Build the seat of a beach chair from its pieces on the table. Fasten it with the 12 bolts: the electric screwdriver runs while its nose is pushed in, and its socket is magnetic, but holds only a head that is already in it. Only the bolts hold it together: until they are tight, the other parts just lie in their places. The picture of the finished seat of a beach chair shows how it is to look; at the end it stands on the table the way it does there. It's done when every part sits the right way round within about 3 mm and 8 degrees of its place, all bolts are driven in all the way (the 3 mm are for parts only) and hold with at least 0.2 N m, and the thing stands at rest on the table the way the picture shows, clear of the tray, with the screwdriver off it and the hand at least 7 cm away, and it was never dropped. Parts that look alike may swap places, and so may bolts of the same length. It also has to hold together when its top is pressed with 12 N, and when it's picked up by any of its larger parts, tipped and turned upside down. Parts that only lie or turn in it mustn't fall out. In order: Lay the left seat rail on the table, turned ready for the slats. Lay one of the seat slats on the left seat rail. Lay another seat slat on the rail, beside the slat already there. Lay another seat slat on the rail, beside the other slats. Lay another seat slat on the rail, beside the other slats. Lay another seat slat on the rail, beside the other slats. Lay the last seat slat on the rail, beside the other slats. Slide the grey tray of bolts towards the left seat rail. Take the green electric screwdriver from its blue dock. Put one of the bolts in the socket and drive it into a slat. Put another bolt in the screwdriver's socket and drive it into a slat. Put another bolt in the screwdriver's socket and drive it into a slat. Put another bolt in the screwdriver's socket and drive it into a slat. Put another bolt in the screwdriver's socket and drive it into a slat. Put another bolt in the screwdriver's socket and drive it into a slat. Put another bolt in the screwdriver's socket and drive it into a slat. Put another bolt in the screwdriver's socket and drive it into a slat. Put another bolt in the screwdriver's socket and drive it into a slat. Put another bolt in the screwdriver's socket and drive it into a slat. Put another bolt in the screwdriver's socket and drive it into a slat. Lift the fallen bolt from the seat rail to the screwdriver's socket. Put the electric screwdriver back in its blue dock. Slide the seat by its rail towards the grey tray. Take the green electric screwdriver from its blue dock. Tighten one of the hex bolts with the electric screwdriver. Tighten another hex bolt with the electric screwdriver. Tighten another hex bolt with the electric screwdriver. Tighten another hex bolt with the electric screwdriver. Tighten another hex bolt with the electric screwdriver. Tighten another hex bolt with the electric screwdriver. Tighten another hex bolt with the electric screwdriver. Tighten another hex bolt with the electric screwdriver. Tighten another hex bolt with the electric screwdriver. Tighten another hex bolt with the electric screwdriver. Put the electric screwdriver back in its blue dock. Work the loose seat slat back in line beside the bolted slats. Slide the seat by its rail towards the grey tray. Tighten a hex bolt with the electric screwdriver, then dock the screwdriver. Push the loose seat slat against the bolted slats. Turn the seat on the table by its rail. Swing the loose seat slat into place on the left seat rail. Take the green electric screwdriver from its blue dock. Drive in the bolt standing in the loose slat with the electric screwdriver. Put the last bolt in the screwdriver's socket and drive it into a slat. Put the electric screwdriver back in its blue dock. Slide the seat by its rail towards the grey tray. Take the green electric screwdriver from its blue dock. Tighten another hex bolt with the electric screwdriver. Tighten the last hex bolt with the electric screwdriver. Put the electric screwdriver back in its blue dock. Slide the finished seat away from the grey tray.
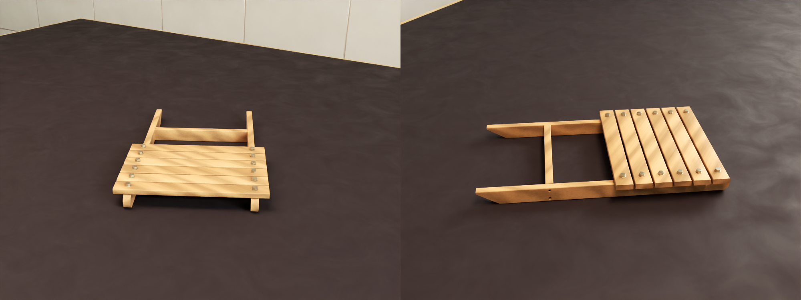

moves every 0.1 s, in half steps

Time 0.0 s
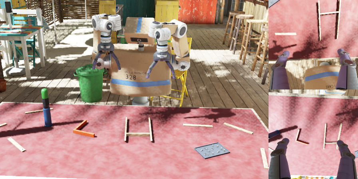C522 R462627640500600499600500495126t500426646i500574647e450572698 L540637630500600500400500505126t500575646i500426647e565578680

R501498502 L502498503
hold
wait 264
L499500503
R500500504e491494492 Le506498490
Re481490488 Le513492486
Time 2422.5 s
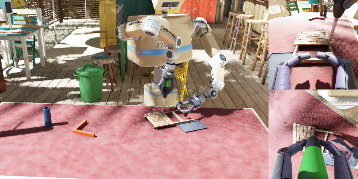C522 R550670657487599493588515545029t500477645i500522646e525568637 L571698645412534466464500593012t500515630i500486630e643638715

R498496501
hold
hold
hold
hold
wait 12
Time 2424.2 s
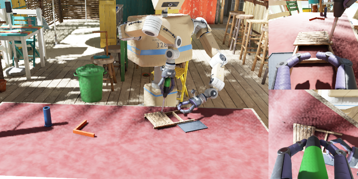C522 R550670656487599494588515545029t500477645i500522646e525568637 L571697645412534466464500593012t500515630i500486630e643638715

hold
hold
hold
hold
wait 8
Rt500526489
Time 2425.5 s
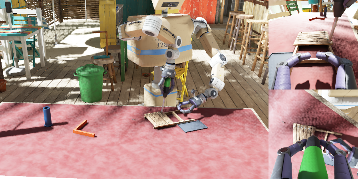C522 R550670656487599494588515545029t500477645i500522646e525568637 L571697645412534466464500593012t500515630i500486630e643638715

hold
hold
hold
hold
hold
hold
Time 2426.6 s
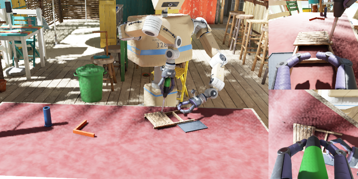C522 R550670656487599494588515545029t500477645i500522646e525568637 L571697645412534466464500593012t500515630i500486630e643638715

hold
hold
hold
hold
hold
hold
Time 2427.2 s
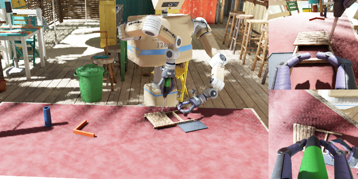C522 R550670656487599494588515545029t500477645i500522646e525568637 L571697645412534466464500593012t500515630i500486630e643638715

hold
hold
hold
hold
hold
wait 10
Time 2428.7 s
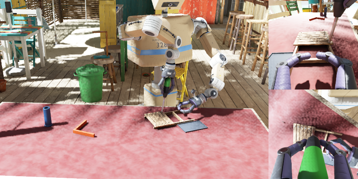C522 R550670656487599494588515545029t500477645i500522646e525568637 L571697646412534466464500593012t500515630i500486630e643638715

hold
hold
hold
Ri500460478
hold
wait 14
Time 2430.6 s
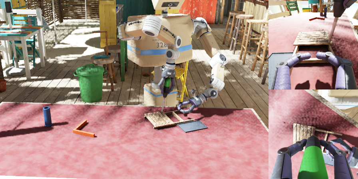C522 R550670656487599494588515545029t500477645i500522646e525568637 L571697646412534466464500593012t500515630i500486630e643638715

hold
hold
hold
hold
hold
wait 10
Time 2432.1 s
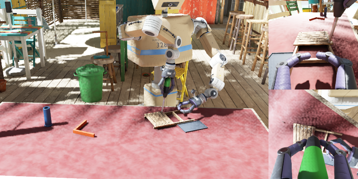C522 R550670656487599494588514545029t500477645i500522646e525568637 L571697645412534466464500593012t500515630i500486630e643638715

hold
hold
hold
hold
hold
hold
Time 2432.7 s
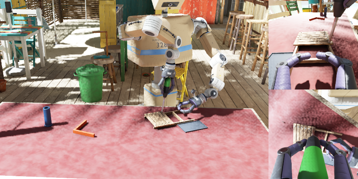C522 R550670656487599494588514545029t500477645i500522646e525568637 L571697646412534466464500593012t500515630i500486630e643638715

hold
hold
hold
hold
hold
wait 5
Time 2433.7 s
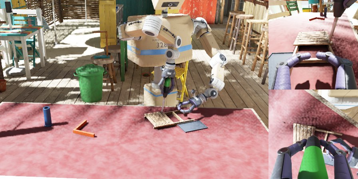C522 R550670656487599494588514545029t500477645i500522646e525568637 L571697645412534466464500593012t500515630i500486630e643638715

hold
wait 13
R499498503500496500500
R498498504500492500500
R498498501502486499500
R498498501503484501500
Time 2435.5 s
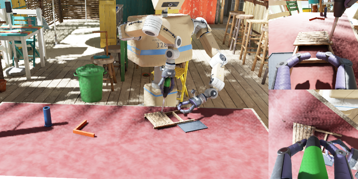C522 R550670657487599493585514550029t500477645i500522646e525567637 L571697645412534466464500593012t500515630i500486630e643638715

R498498501503482501500e502494503
R498500501502480499500
R498500501502480499500
R498498501503480501500
R498498501503480501500
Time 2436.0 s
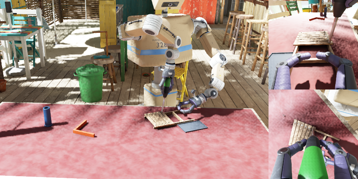C522 R550670656487599494575514564029t500477645i500522646e525566638 L571697646412534466464500593012t500515630i500486630e643638715

R498500501502482499500
R498500501502482499500
R498500501503480501500
R499498503503480501500
R499498503502482499500
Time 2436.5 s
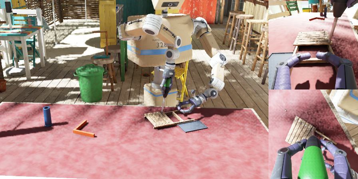C522 R550670656487599494563513577029t500477645i500522646e525566638 L571697646412534466464500593012t500515630i500486630e643638715

R499500503502482499500
R498500501502484499500
R498500501502488499500
hold
R499500503500498500500
